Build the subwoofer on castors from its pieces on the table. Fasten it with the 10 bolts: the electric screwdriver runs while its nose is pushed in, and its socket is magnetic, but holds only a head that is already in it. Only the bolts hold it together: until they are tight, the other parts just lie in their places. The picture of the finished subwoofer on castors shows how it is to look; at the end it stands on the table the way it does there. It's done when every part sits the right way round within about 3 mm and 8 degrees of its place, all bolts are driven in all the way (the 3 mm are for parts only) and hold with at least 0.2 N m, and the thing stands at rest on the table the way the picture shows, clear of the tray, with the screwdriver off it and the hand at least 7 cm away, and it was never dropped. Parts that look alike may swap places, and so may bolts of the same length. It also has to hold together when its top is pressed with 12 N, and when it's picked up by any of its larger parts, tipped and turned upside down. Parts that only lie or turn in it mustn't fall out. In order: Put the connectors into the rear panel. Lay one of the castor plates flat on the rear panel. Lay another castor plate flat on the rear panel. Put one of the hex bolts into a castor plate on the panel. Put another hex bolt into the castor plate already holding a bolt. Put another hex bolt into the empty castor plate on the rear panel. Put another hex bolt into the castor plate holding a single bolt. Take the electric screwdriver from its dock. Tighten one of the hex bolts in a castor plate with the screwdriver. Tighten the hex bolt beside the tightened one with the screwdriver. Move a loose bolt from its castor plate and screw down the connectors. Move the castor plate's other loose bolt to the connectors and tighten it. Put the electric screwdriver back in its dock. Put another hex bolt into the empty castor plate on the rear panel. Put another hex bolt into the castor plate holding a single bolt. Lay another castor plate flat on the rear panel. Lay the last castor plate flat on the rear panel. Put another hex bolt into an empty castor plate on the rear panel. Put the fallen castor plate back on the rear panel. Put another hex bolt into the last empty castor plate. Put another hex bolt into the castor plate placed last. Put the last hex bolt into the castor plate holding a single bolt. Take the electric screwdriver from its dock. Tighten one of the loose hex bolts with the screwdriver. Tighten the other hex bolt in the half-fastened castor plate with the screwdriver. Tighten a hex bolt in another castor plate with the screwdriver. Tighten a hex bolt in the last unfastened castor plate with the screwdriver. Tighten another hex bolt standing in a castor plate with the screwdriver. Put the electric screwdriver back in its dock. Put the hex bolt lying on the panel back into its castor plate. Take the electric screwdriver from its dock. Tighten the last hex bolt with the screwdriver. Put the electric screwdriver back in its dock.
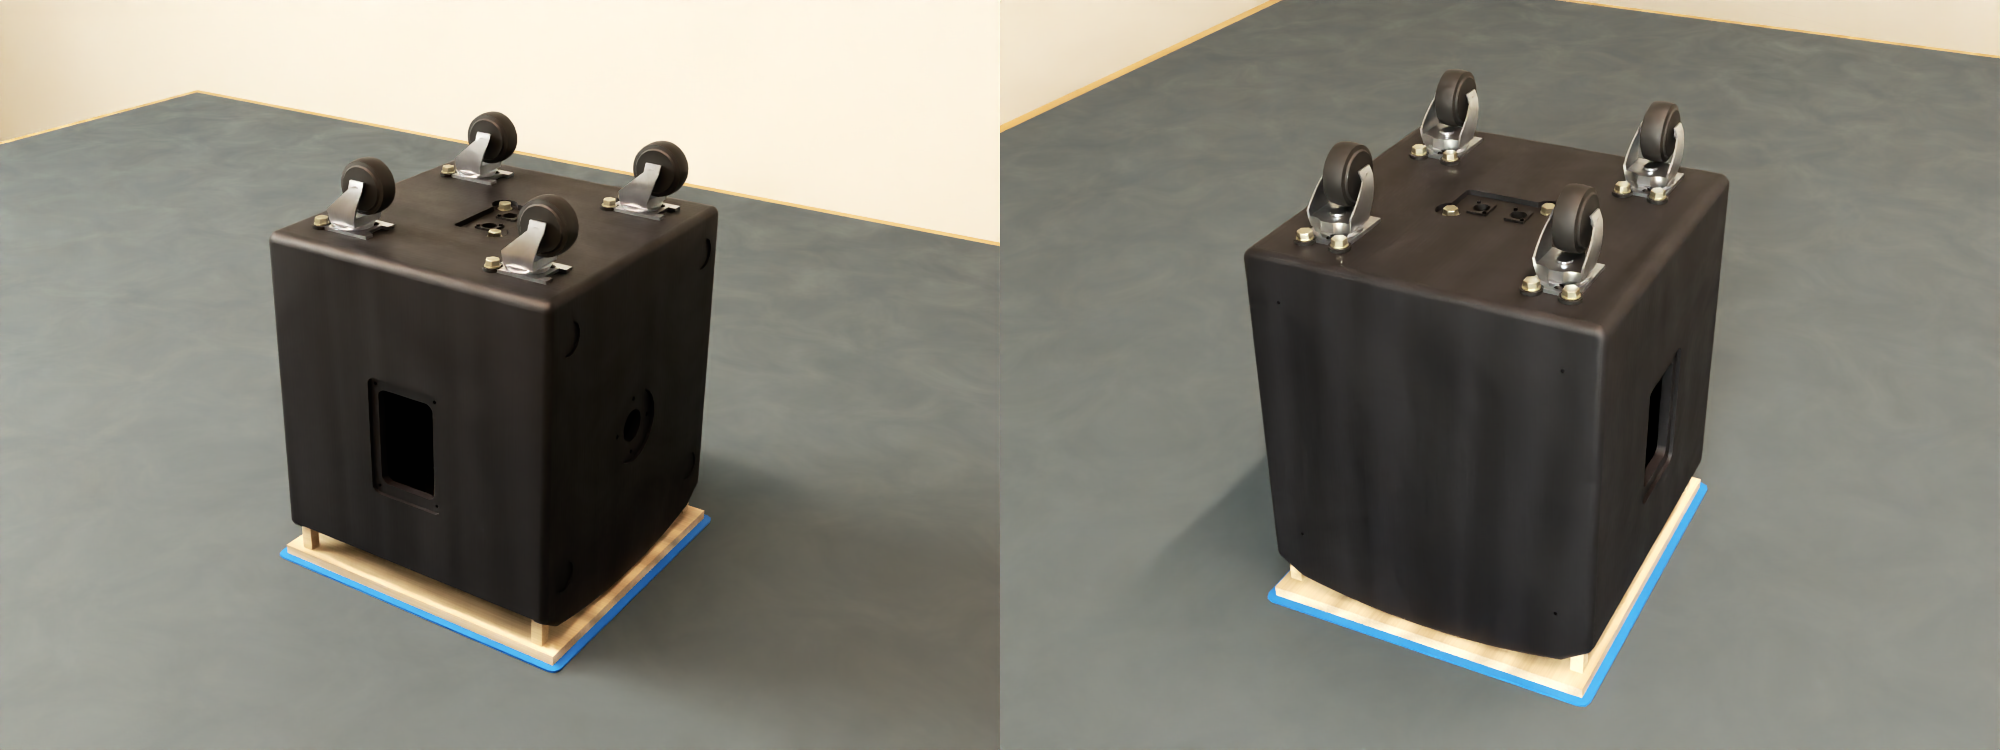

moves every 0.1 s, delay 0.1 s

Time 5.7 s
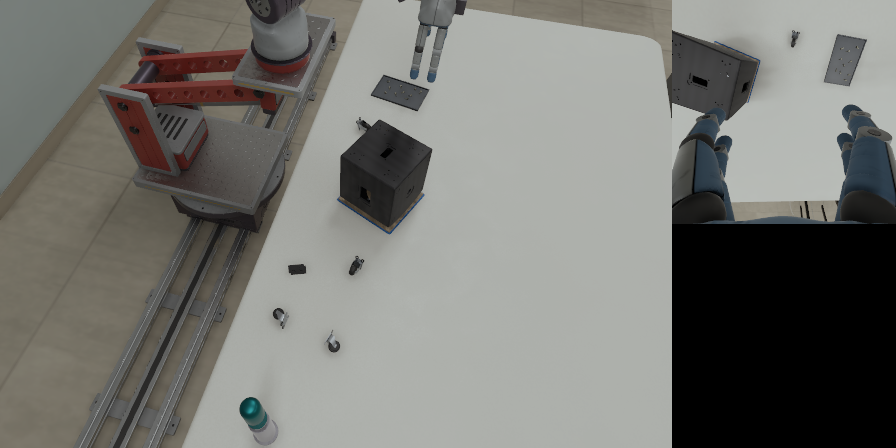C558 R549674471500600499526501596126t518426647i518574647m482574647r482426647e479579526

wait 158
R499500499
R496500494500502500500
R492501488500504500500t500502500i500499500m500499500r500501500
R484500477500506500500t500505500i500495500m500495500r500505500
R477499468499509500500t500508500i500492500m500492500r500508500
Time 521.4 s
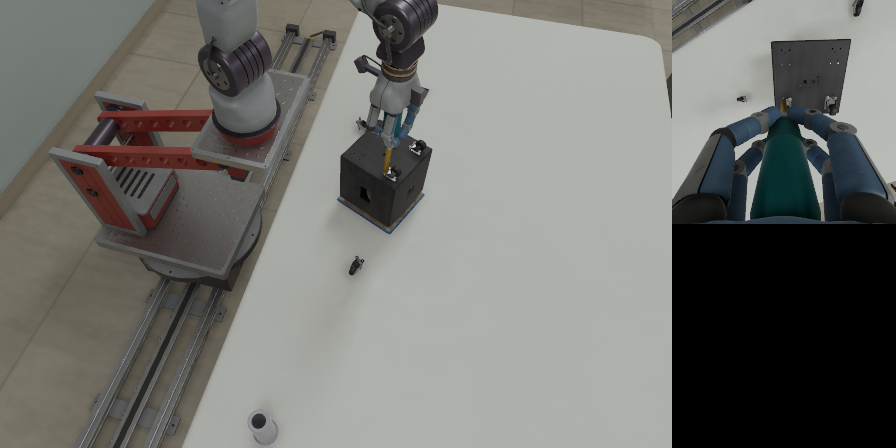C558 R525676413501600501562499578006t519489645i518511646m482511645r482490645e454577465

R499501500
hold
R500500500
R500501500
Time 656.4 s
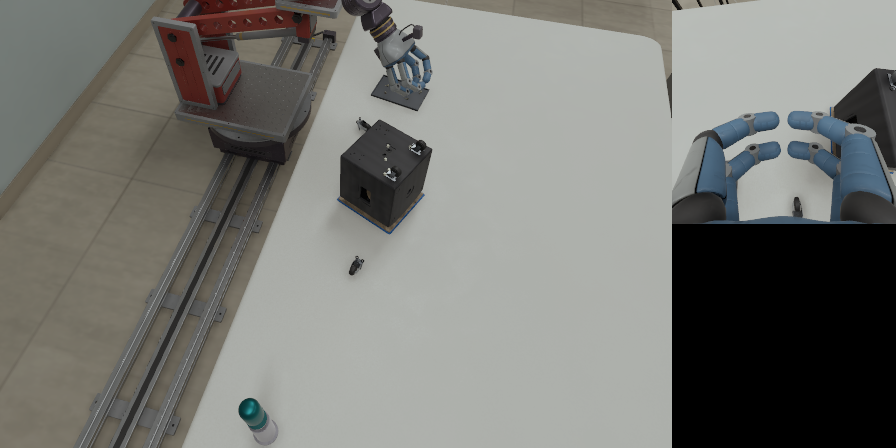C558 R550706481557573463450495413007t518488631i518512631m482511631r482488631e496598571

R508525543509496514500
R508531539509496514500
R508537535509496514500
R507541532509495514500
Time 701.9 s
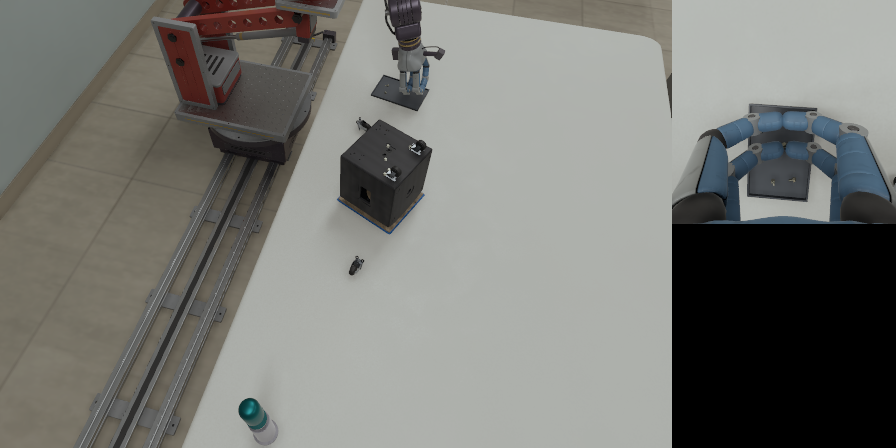C558 R555740517525597492464502407000t519493629i518506629m482509630r482491631e514603571

R495465475487512496500
R496468477487512496500
R496469477487512496500
R496468475487512495500
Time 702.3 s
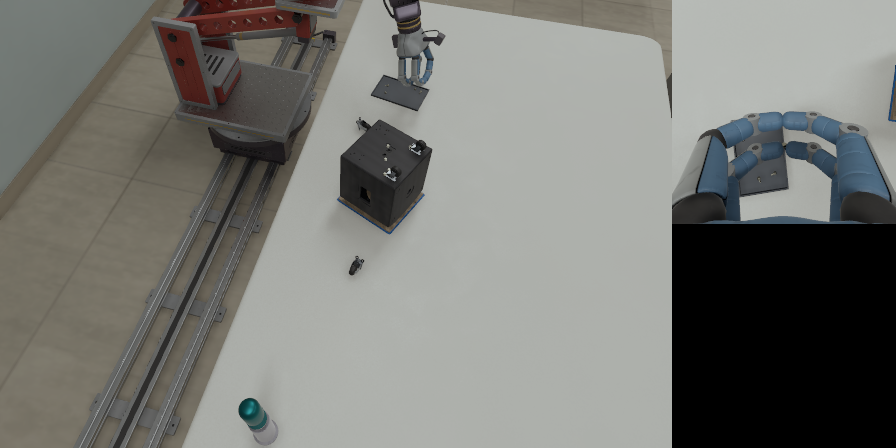C558 R554725507526592471448488415000t519493629i518506629m482509630r482491631e509595579

R495471471488512494500
R495477467489512493500
R494482465489512494500
R494487465488512494500
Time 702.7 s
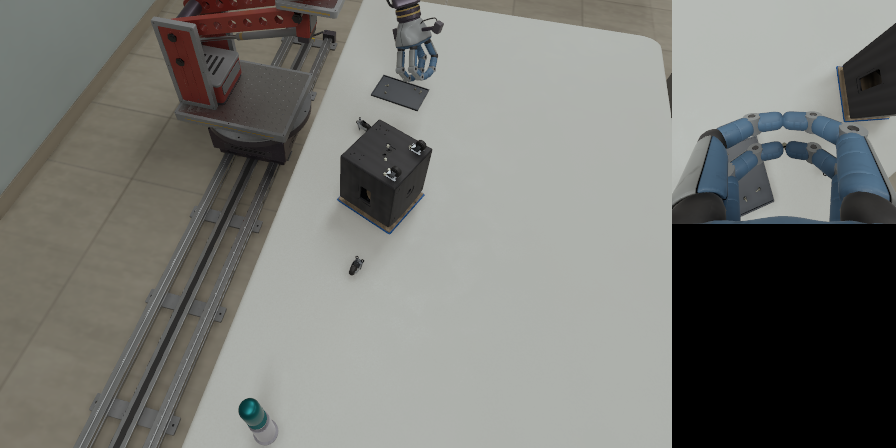C558 R552713494527583452433480428000t519493629i518506629m482509630r482491631e506592583

R494489463488512493500
R494489459488512492500
R493488458488511491500
R493488460488511491500
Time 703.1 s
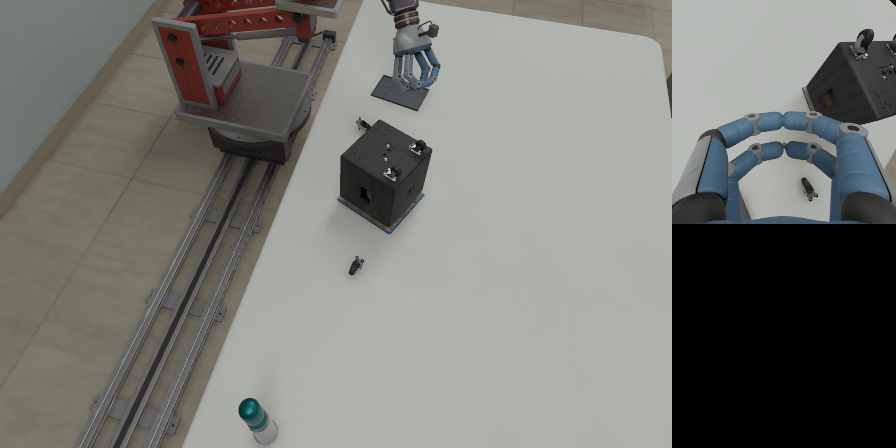C558 R550708478525571434420477445000t519493629i518506629m482509630r482491631e507595579

R494489463489510491500
R495489464489509491500
R495490463489509490500
R495491461488509490500
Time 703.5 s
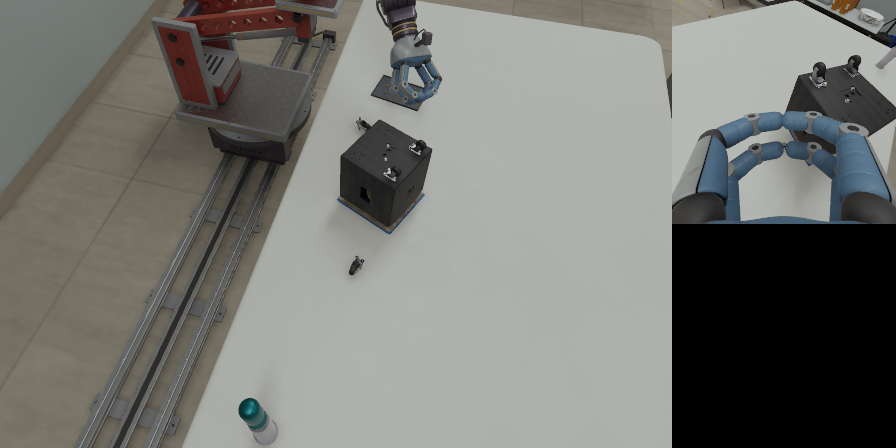C558 R547702461523557421410481460000t519493629i518506629m482509630r482491631e507599572

R494493459488508489500
R493495458488507489500
R493497462489507489500
R495498469490505491500
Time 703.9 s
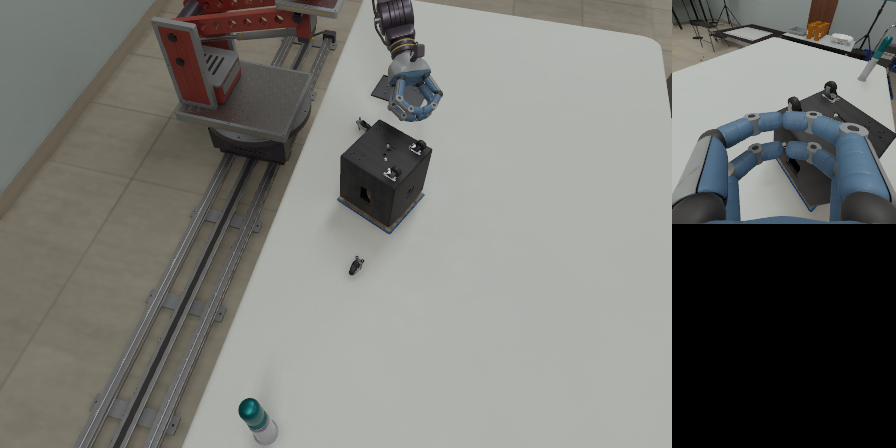C558 R545698444521540411404491473000t519493629i518506629m482509630r482491631e508607563

R495498477492504493500
R496498483495502495500
R498499490497501497500
hold
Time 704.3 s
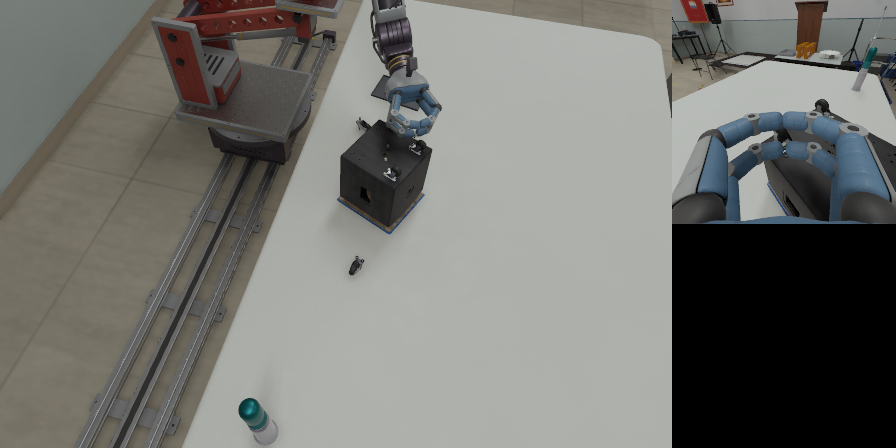C558 R543697433519528406402499480000t519493629i518506629m482509630r482491631e508614556

hold
hold
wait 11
R500501500i500498499m500496498r500504498
R500503500t500501500i500499499
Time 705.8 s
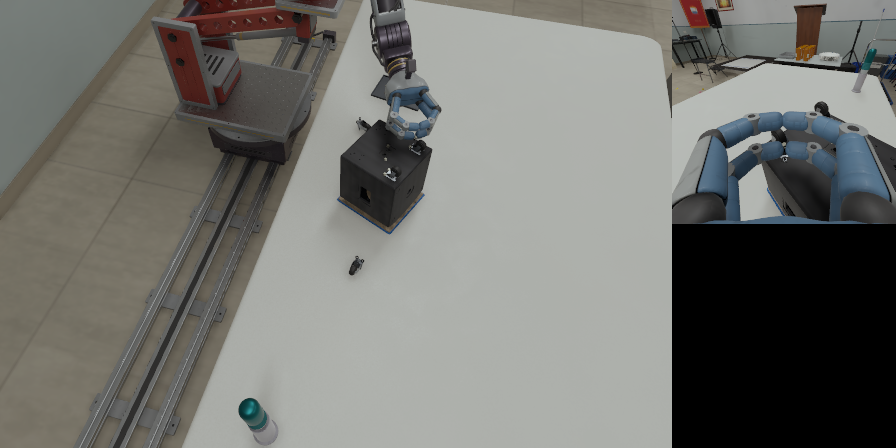C558 R543697432519526406402500480000t519493629i518506629m482509630r482491631e508615556

R500506501m500497498r500503498
R500507501t500501500i500499500m500497499
R500507501t499500500i500499500r500503499
R500505500t499500500
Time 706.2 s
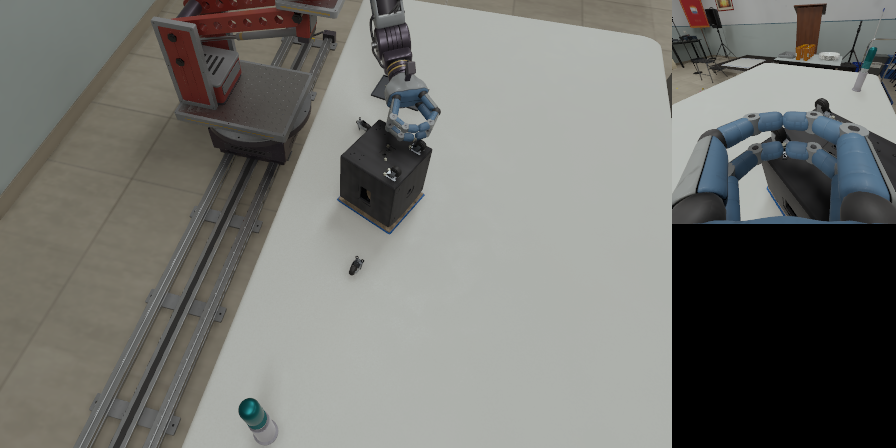C558 R543699432519526405402500480000t519493630i518506630m482509630r482491631e509616555

R500503500t500500499
Rt501500500m500498499
hold
Ri500500499
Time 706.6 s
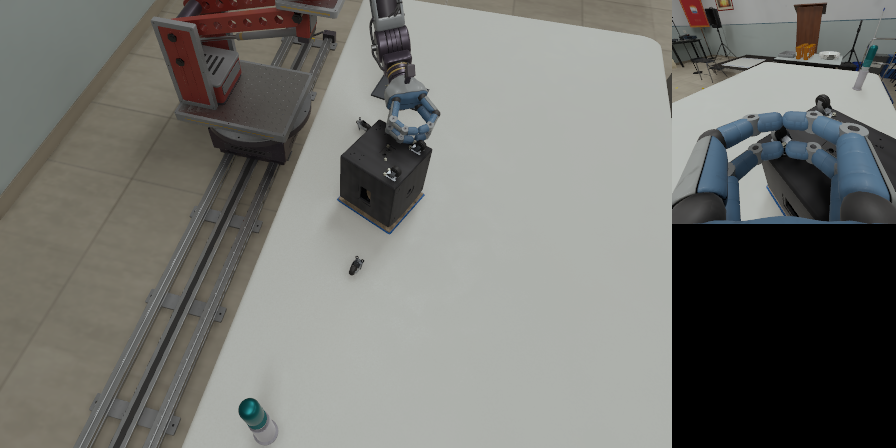C558 R543701432519526406402500480000t518492630i518506630m482509631r482491631e509617554

hold
hold
hold
Ri500499500
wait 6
R500501500
hold
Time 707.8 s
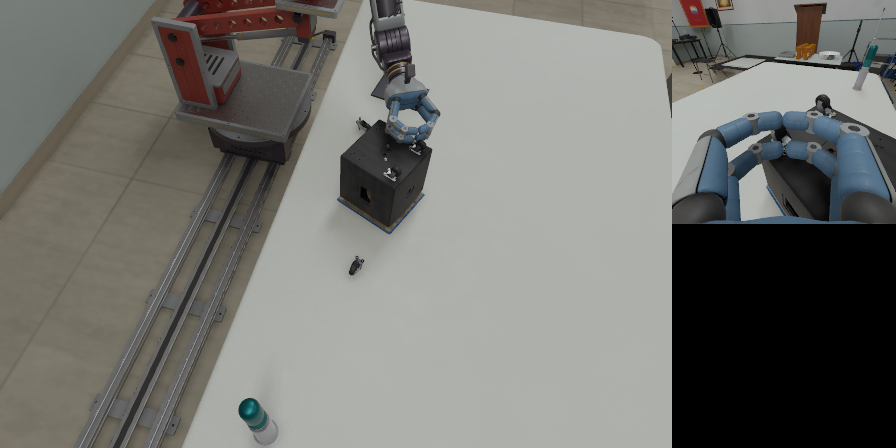C558 R543701432519526406402500480000t519492630i518507630m482509631r482491631e509617554

R500502500
hold
R500502500
R500502499
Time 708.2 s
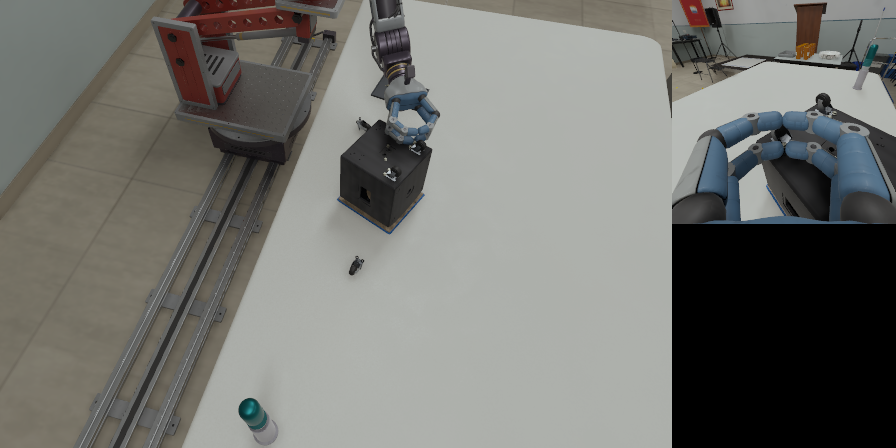C558 R543701432519526406402500480000t519492630i518507630m482509631r482491631e509617554

hold
Rr500502499
hold
hold
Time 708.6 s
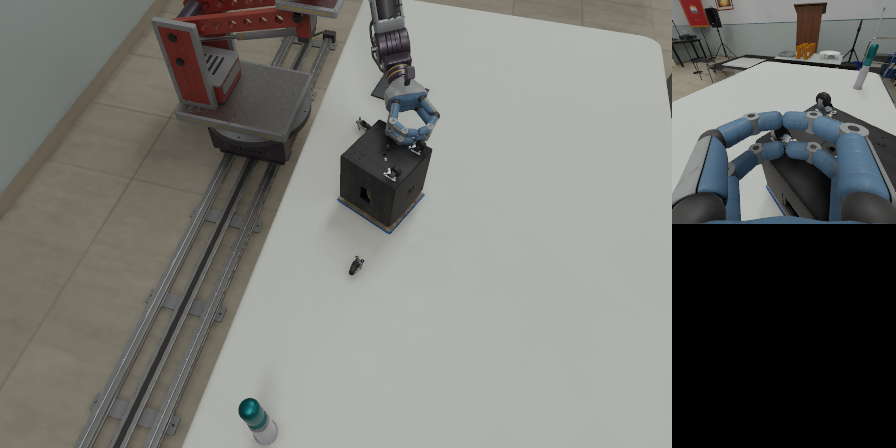C558 R543702432519526406402500480000t519492630i518506630m482509631r482492631e509618554

hold
hold
hold
hold
hold
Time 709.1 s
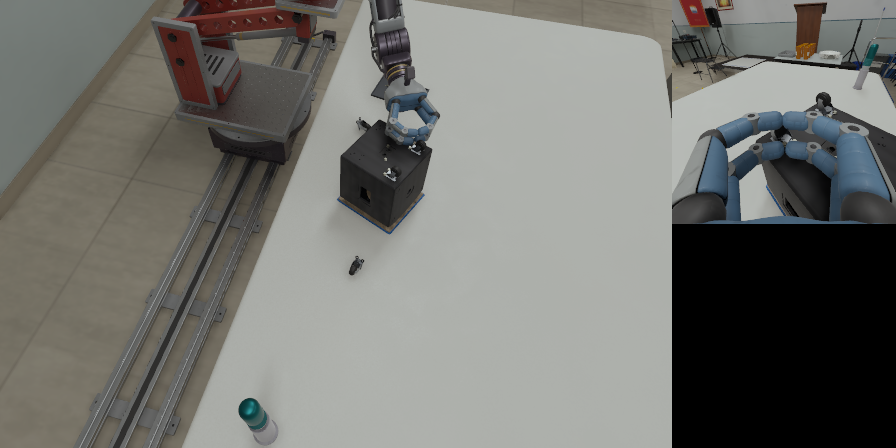C558 R543702432519526406402500480000t519492630i518506630m482509631r482492631e509618554

hold
hold
hold
hold
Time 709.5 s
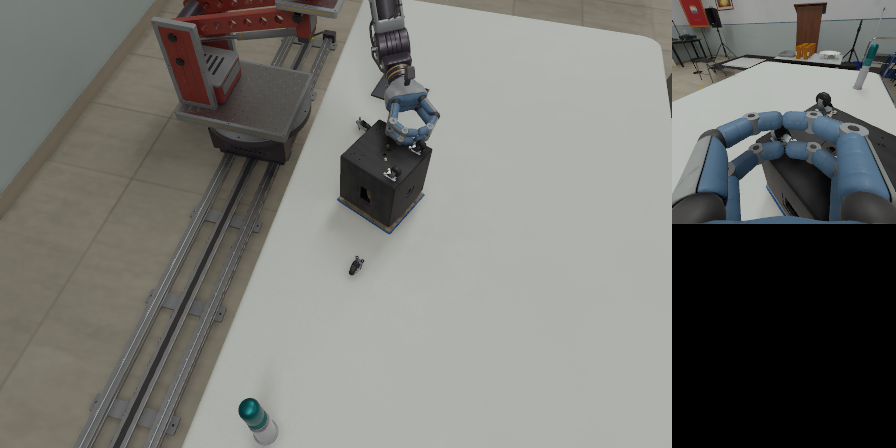C558 R543702432519526406402500480000t519492630i518506630m482509631r482492631e509617554

hold
hold
R500499500
R500498500
R500498500
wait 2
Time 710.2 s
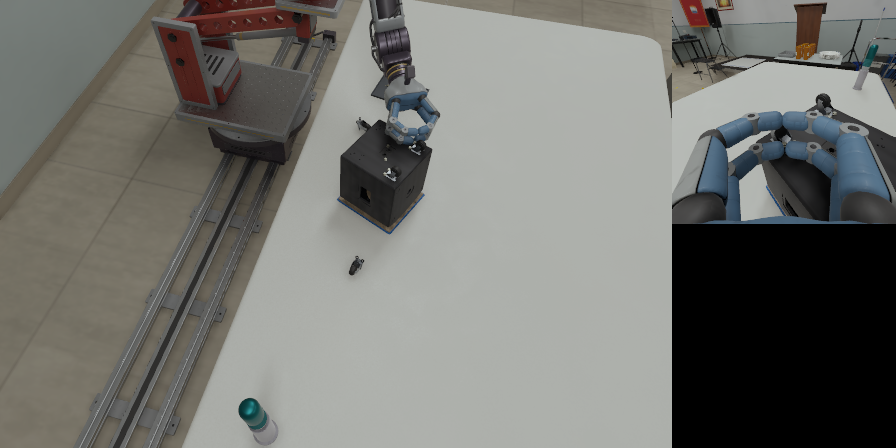C558 R543701432519526406402500480000t519492630i518506630m482509631r482492631e509617554

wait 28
R500499500t500501499i500498499m500496498r500503498
R500496500t500502499m500495497r500504497
R501492502500500501500i500498498
R502488506501500502500
R502487513503499505500i500498499
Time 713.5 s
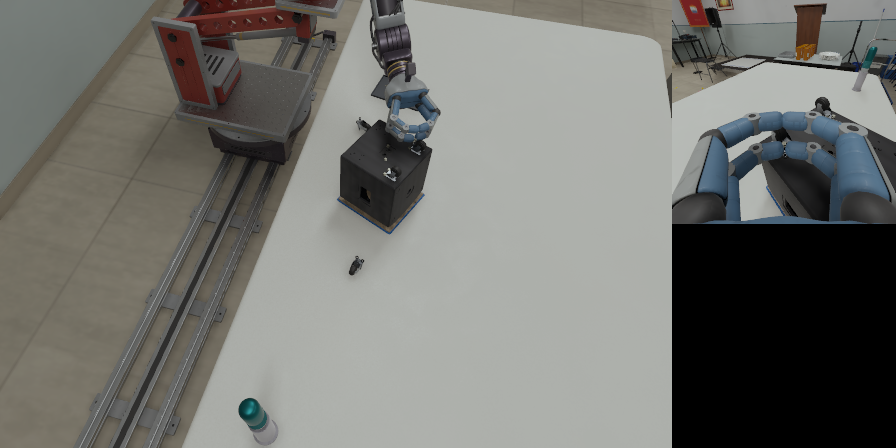C558 R543699433519527406402499480000t519493629i518505629m482509630r482492631e509616555

R503490523506498509500
R504494533509497512500
R505500540511495514500
R505505544512493514500
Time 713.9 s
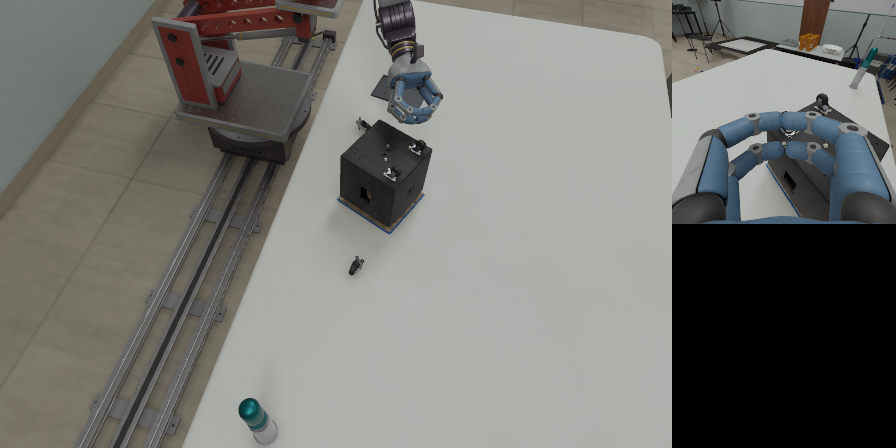C558 R544696444518538409404488476000t519493629i518505629m482509630r482492630e508608563

R505510546512492514500
R505511547512491514500
R506514547512490513500
R506515546513490512500
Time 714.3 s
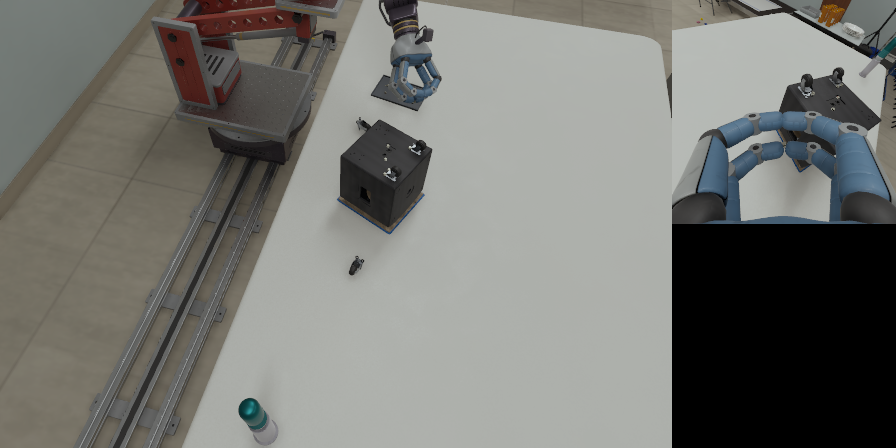C558 R546700463519555419412473462000t519493629i518505629m482509630r482492630e508599573

R507516545513489511500
R507515544512487510500
R506516543511486508500
R506516542511486507500
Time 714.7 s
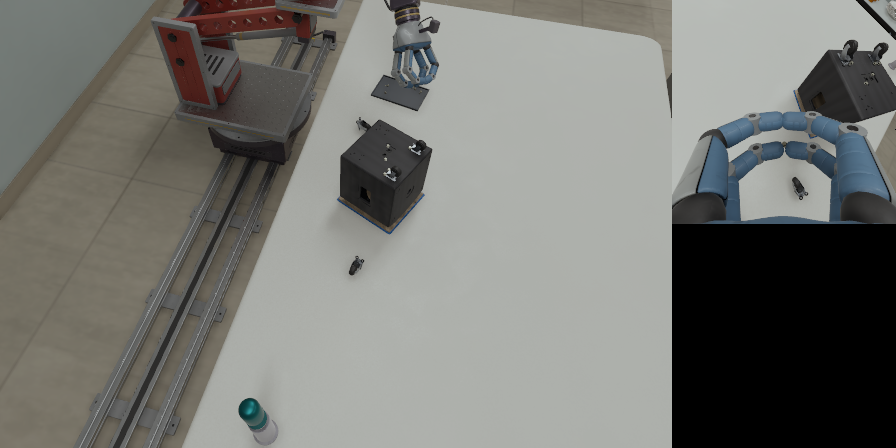C558 R549707483521571433425468443000t519493629i518505629m482509630r482492630e507593581

R505515539510487507500
R505517536510488507500
R505523533511487505500
R505530529513486503500
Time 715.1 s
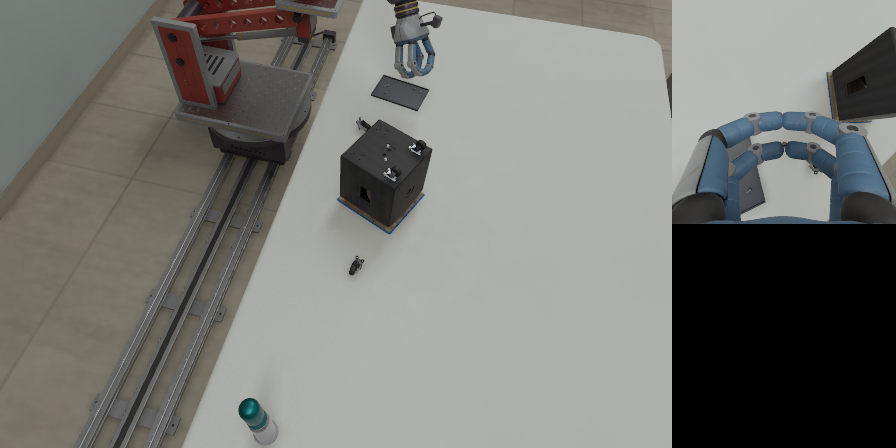C558 R551714499525581448440471426000t519493629i518505629m482509630r482492630e507591586

R504535525513486501500
R504537522512486500500
R504538523511486499500
R504537523511486498500
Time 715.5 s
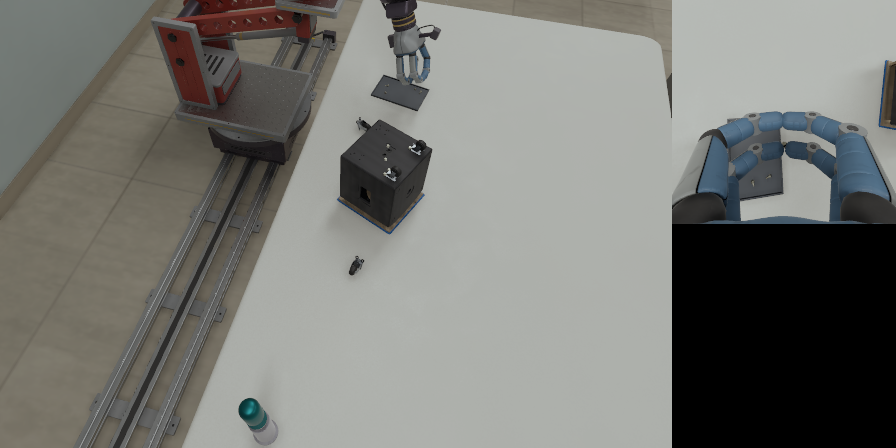C558 R553729510531590469457484411000t519493629i518505629m482509630r482492630e509595580

R503534521510488497500
R501530518508490497500
R500525513505493498500
R500519508503496499500
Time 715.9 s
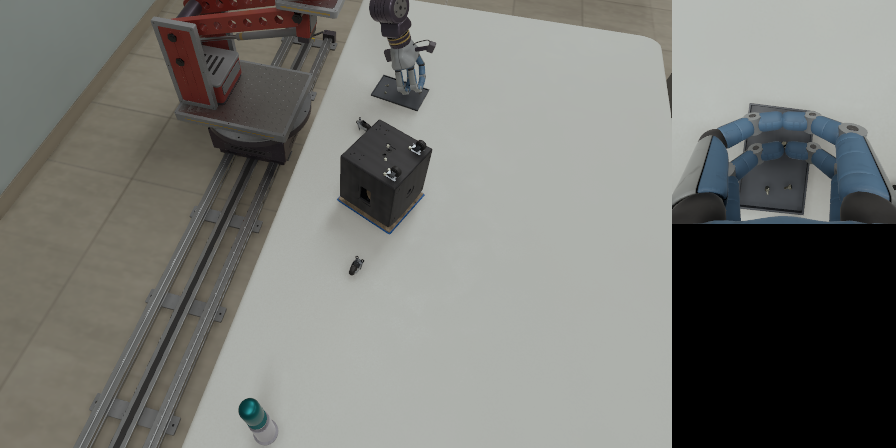C558 R554743519538591486472497404000t519493629i518505629m482509630r482492630e511602570

R501514504
R500511501
R500507500
R500504500
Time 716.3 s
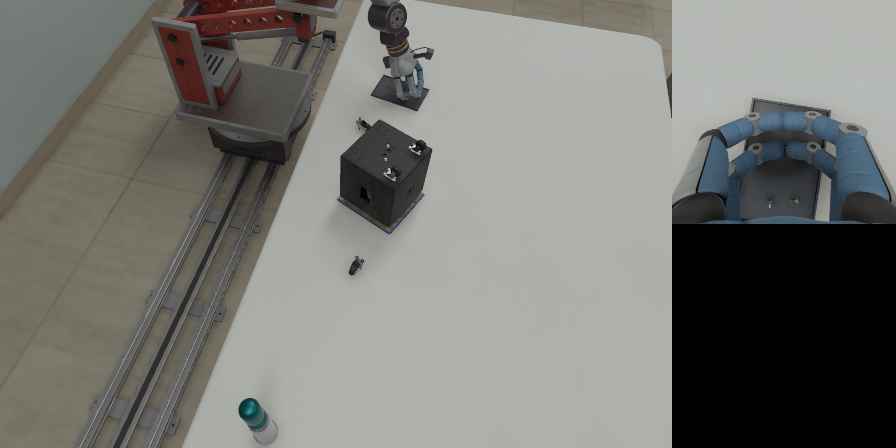C558 R555748521539591489474499403000t519493629i518505629m482509630r482492630e512606566

hold
hold
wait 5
Ri500499499m500496498r500504498
Rt500498500i500503500m500499499r500500499
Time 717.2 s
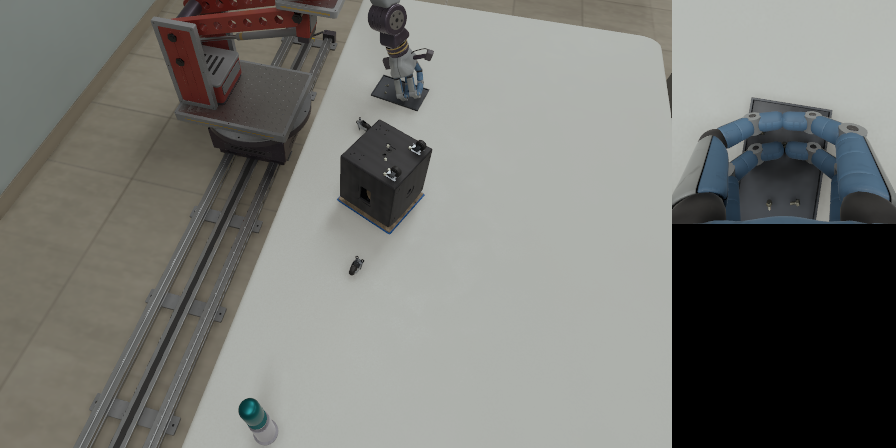C558 R555749521539591489474499403000t519493629i518505629m482509630r482492630e513607566

Rt500495501i500507501m500503500r500497500
Rt500494501i500507501m500504500r500495500
Ri500506502m500505501r500495501
Ri500503501
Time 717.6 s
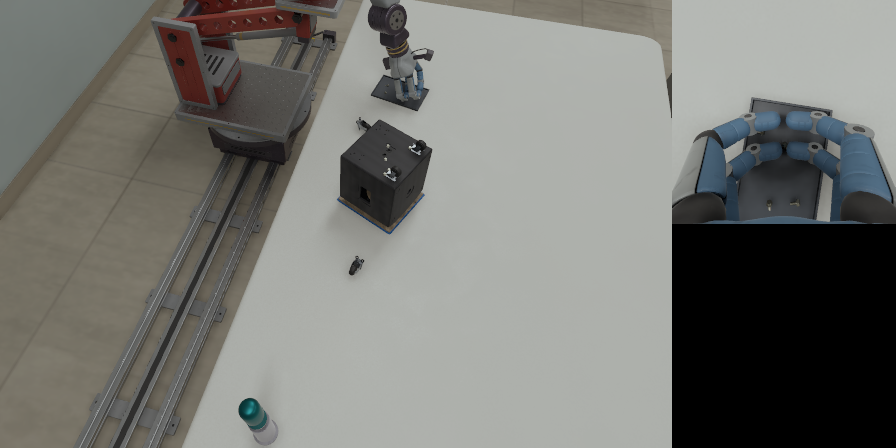C558 R555749521539591489474499403007t519488630i518511630m482511630r482489630e513607566

hold
hold
Rm500502501
Rr500499501
hold
hold
hold
Rr500499501
hold
hold
hold
Rm500501501
hold
hold
Rr500499502
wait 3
Rm500500501
Rr500498501
hold
R501500499
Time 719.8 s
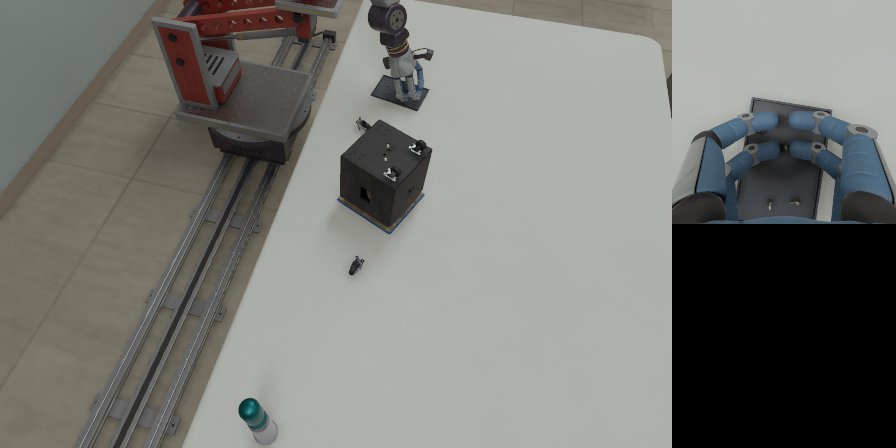C558 R554749521539591489474499403010t519487630i518513631m482513631r482487631e513606566

R501497499
R500493499500498500500
R499490499499495500500m500500499r500500499
R497489498498489501500t500497500i500503500m500503499r500498499
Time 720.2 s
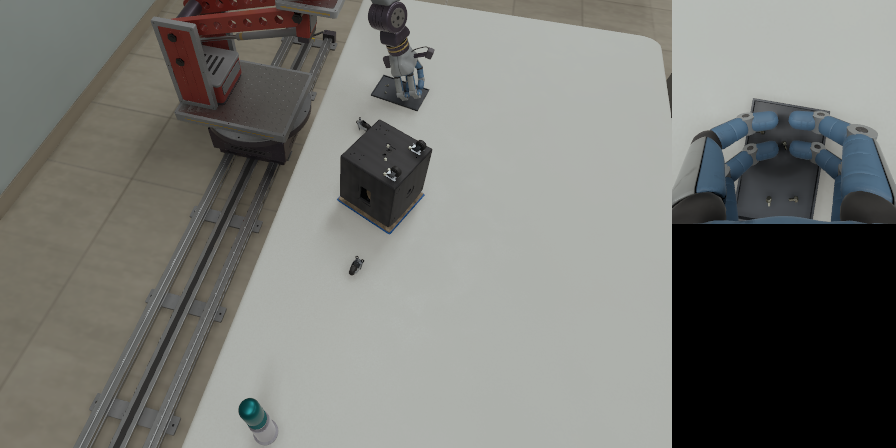C558 R555747521539591489476499403010t519487630i518513631m482513632r482486632e512606566

R496490497497481502500t500493500i500507500m500506499r500495499
R495491496496475503500t500490500i500510500m500509500r500491500
R495494496495471503500t500489501i500511500m500511500r500489500
R494495496494468503500t500489501i500512500m500512500r500488500
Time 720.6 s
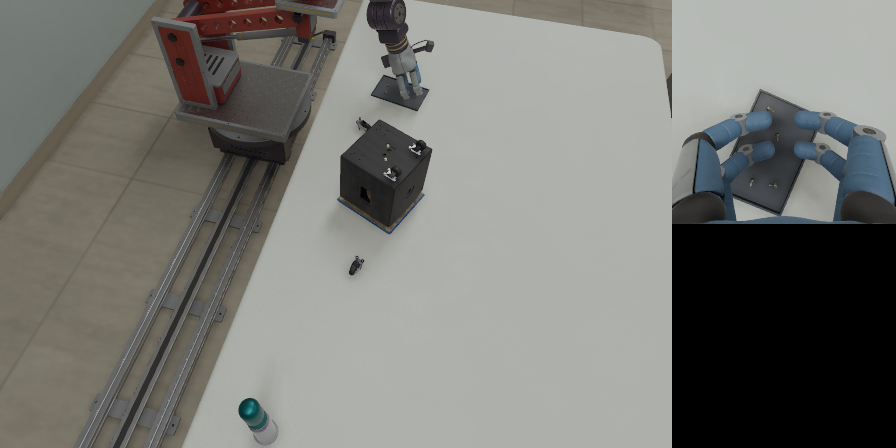C558 R553743520538592496504493400025t519479631i518520631m482520631r482480631e510604567

R495496496494467504500t500489502i500512502m500512502r500488502
R496496497494468504500t500489506i500512507m500512507r500488507
R497496497494470504500t500490509i500508509m500509509r500492509
R497496497494470503500t500489513i500510513m500510513r500490513
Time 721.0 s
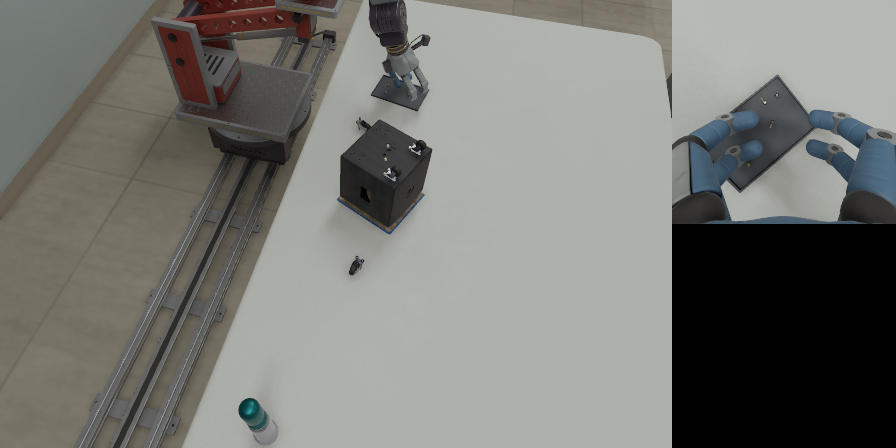C558 R551741518533594504549486414054t519465635i518534635m482534635r482465635e509605566

R498496497494469503500t500489510i500507509m500507509r500493509
R499496498494468504500t500489505i500513506m500512506r500487506
R500496498494467504500t500489501i500513502m500513502r500487502
R500496499494468504500t500489500i500514501m500514501r500486501
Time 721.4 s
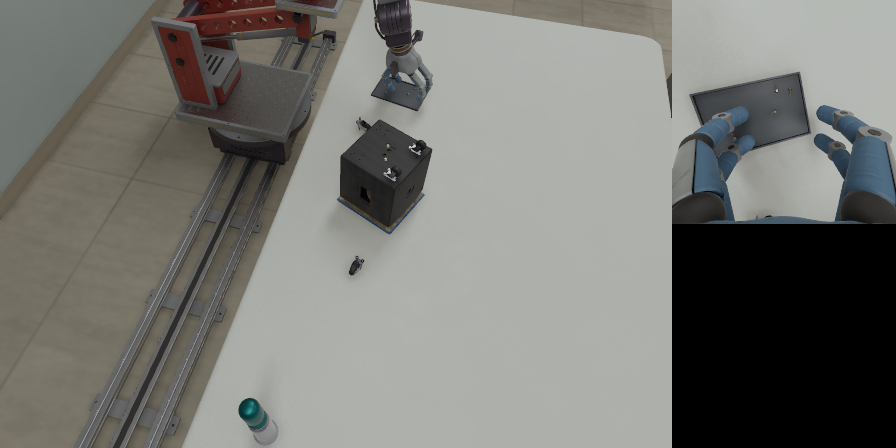C558 R550739517525596509583483446079t519451647i518547646m482546646r482453646e510605566

R500496500495470504500t499489500i500512500m500513500r500488500
R500496501495470504500t499489500i500512500m500512500r500488500
R500496501494469504500t500488500i500512500m500511500r500489500
R500495502494468504500t500488500i500512500m500511500r500488500
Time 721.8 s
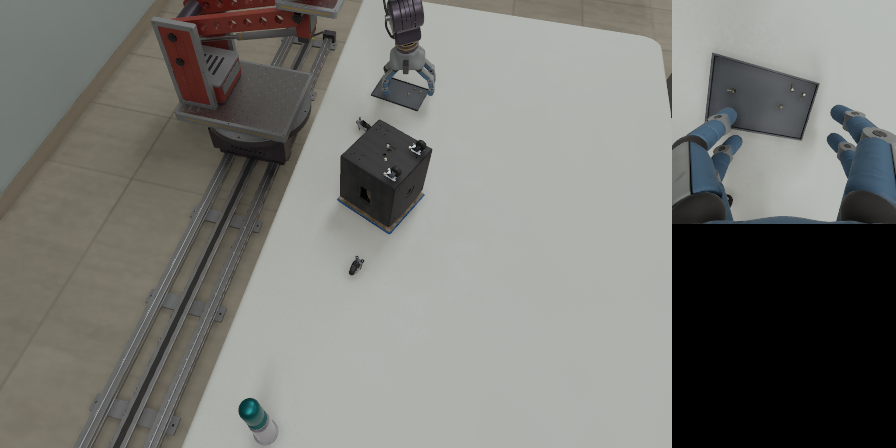C558 R549738517515598511598486489109t518437647i518562647m482563647r482438647e512605567

R500495503494468504500t500493501i500509500m500510500r500490500
R501495505494468504500t500496500m500506500r500494500
R500496505494468504500t500498500i500502500
R500497505494469504500
